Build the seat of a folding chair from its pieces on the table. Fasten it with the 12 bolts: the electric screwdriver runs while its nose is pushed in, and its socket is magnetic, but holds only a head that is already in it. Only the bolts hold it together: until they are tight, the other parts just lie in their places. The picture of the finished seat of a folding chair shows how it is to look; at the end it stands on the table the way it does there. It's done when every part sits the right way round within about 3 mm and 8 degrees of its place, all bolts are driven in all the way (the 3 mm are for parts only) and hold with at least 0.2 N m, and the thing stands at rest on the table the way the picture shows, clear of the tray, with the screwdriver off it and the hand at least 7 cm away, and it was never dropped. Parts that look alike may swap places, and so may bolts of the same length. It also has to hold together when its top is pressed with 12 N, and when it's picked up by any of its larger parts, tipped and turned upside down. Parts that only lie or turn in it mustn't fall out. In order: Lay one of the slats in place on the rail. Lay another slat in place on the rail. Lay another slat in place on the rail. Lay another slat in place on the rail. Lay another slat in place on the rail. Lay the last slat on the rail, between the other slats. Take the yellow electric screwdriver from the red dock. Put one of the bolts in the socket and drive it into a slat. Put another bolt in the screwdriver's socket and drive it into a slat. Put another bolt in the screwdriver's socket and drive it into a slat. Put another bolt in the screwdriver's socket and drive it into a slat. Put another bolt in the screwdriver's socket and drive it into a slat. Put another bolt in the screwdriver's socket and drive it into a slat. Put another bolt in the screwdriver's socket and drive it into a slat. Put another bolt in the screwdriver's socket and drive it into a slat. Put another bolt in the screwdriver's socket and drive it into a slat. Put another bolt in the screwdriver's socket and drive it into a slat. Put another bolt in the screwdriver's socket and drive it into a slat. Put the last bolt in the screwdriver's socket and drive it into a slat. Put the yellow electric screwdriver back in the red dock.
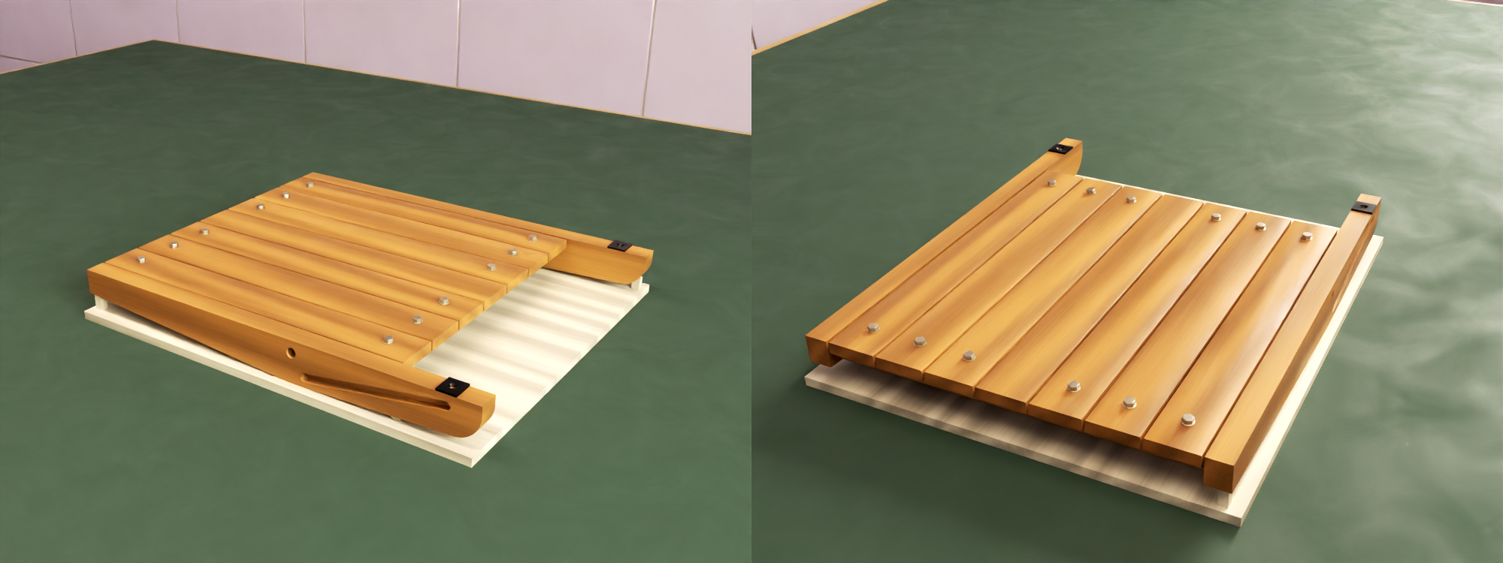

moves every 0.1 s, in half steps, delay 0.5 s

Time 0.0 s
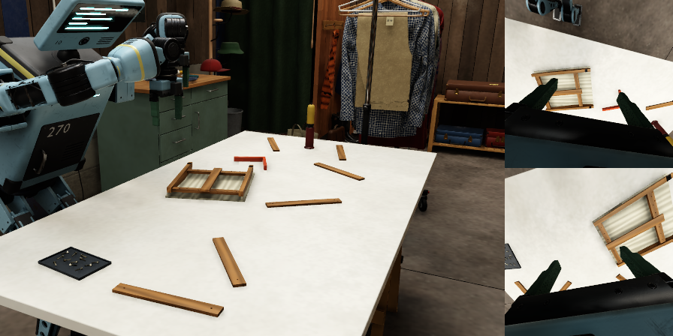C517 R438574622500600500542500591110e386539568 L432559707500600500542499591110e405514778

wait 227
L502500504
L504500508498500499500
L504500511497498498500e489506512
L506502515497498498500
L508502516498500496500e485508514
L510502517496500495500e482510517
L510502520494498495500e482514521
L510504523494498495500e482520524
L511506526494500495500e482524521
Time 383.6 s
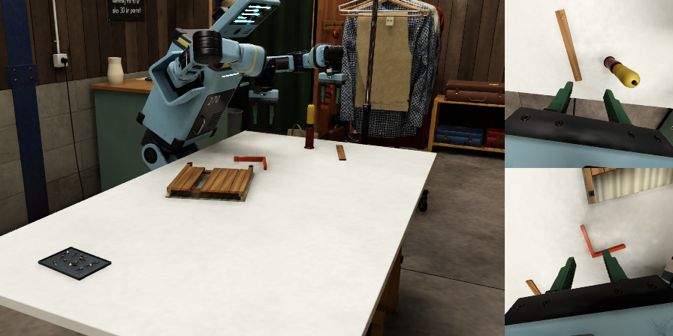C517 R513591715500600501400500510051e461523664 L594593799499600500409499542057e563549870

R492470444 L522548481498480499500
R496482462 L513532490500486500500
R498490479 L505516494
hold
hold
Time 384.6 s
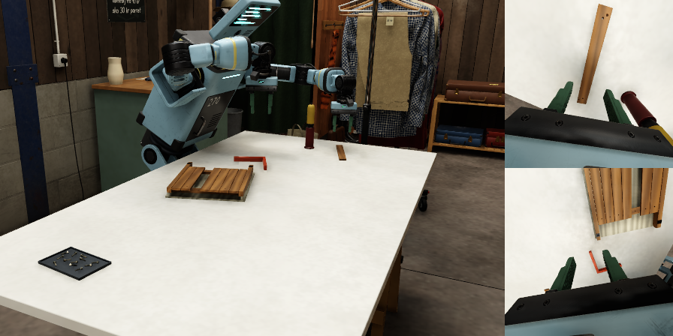C517 R510579690499600500400499510051e442528656 L604616790499600500401499511057e565561856

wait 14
L500510503500500500495
L500532510
L501556518500500500487
L502574527
L502576527498500499500
L502562517
L502544507
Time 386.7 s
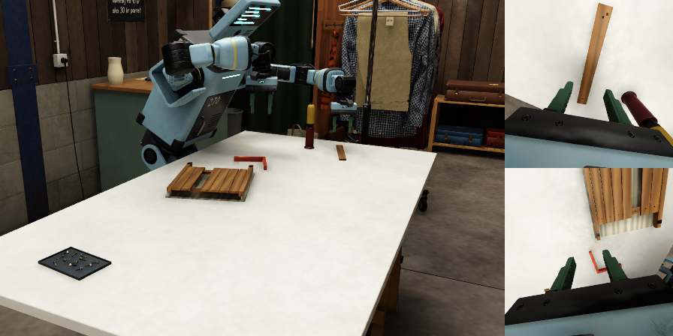C517 R510579690500600500400499510051e442528657 L604619791499600500401499511053e565562857

L504532501
L503524500500500500503e499504494
L502516501
L500508500
hold
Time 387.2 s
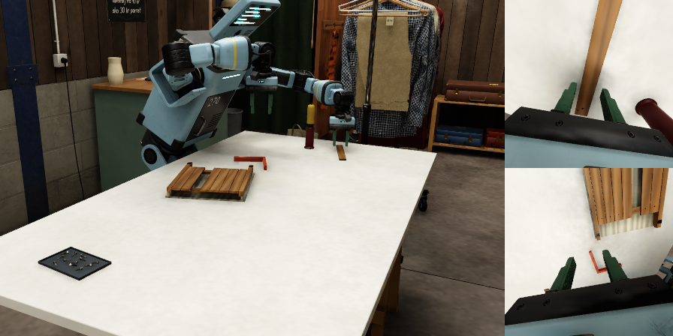C517 R510579690499600500400499510051e442528657 L605636796500600499401500511044e563570860

L500504500500500500503
L500504500500500500503
L497504500500500500495
hold
L500504500
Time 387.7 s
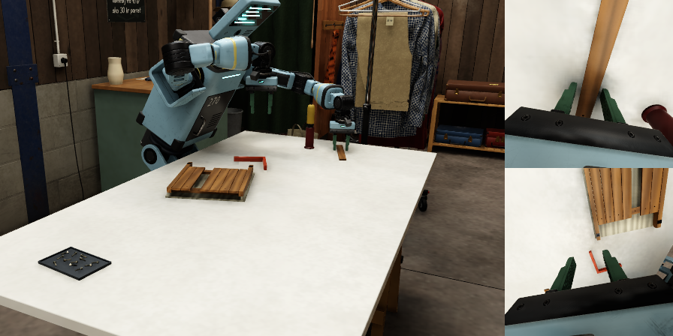C517 R510579690500600500400500510051e442528657 L605639796500600499401500511044e563571860

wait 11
L498502499
L498500499
hold
L500500497500500500460
L500500497500500500460
L500500500500500500466
hold
R502500501501500498500 L500496500
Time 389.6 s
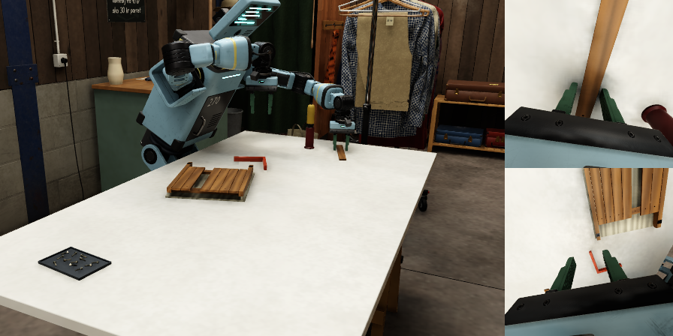C517 R511579690499600500400499510051e442528657 L605639796500600499401500511042e563571860

R506496512510506497500 L500480500
R510494523518512496500 L497458498
R519490534528518496500 L483432490492498504500
R527486545538522493500 L467414481481494508500
R527484550542526494500 L455408477473494512500e497472540
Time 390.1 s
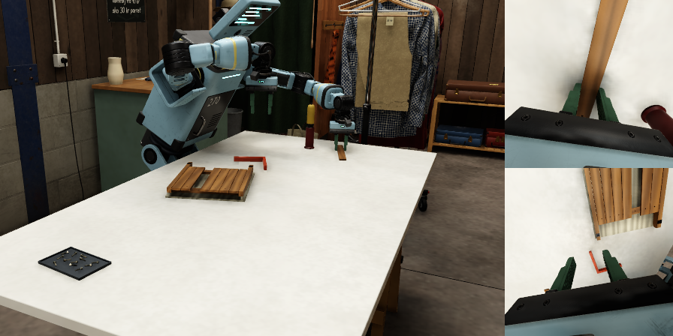C517 R511579691500600501401500510051e442528656 L605638796500600500401500511029e563571859

R525484551544526498500 L448412473471494516500
R523484550546524499500 L446412472471492516500
R524484548546524499500 L446414469470492517500
R523480547544522501500 L442412467470494517500
R524480548545522503500 L441414469470494517500e494488528
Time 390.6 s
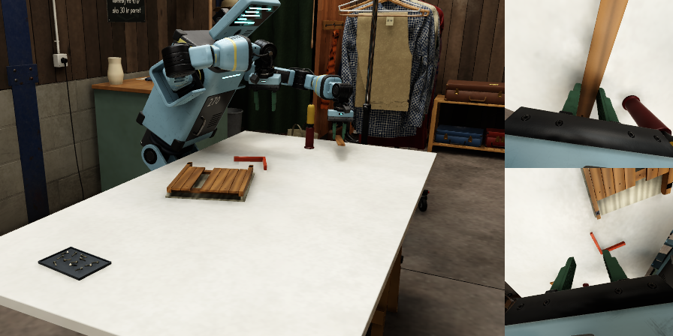C517 R517575702508595531404498529051e442531656 L597618791494599485400495508029e563565866

R527480548546520505500e504514498 L444416468468494519500
R527480548547518507500 L448418466468494519500
R529480549546516509500 L446428469467492521500
R529482549546516509500 L442440471469494522500
R527482548547514510500e517548498 L441452469468494523500
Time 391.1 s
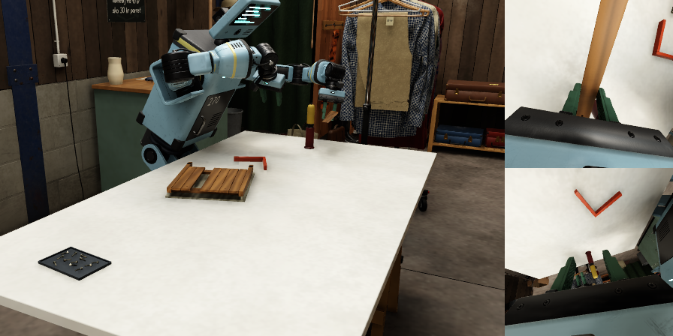C517 R523571714516577562412483544051e442536654 L583597784483590460401483504029e562562875

R525480544547512510505e520560497 L439460465466494522500e489520522
R523480537543510509500e518558499 L435472464465494524500e485514526
R518480529537508507500 L432474464462494524500e482512527
R512496521527504508500e512542501 L428498466462496527500
R508492513516502505505 L431496466461496526500e482550514
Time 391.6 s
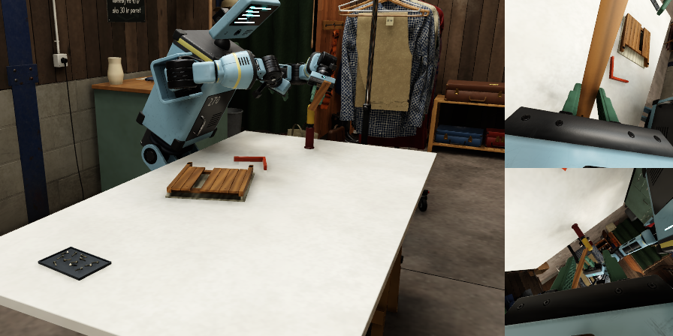C517 R530565727522546586422456544051e445543654 L568578775471570434406467506029e560564880

R504498505508500503504e504518501 L432504464462498527500
R502496501501500498497 L436502465462498527500
R500504500500500500500 L439510472466498525500
L446508479472498521500
L461506486481500516500
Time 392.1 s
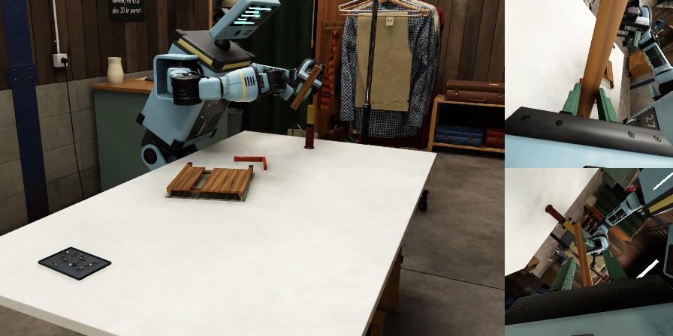C517 R535562734525521595428438533056e449555654 L549574766462536415415449516029e556572886

L479502492488500509500
L490500497495500504500
hold
hold
hold
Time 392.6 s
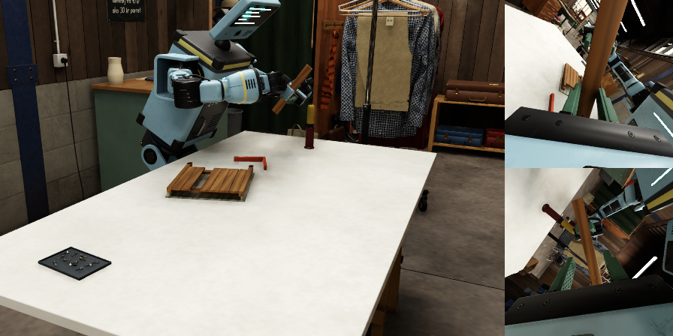C517 R535561734525520595428438532053e449556654 L534575759460502408427439531029e550589884

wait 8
R500500500500500500497
R500506513504504498507
R502514534509508494495e499532502
R503524557516512492500e502560507
R503530572522516491500e505582514
R506528572522518491500e508586519
